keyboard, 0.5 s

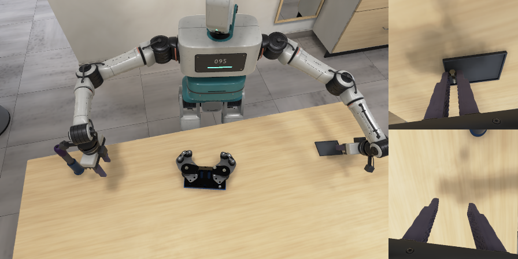R -376 965 441, 0 100 0, 7 0 100, 55. L 695 1084 594, -5 87 50, -100 0 -9, 13. Base. Camera 1114, -1 84 54, 100 1 0

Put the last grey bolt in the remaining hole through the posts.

L> a49 r51 w14 k4 e4 j6 x13
